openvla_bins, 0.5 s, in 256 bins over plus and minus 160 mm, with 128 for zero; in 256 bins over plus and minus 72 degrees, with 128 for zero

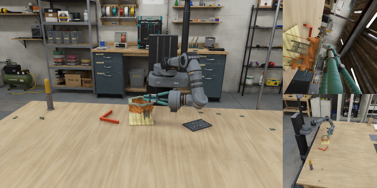R 25 24 1216, -96 -4 27, -25 -21 -94, 8. Base. Camera 595, 0 -94 -33

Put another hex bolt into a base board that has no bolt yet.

127 138 132 129 128 128 13 128 128 128
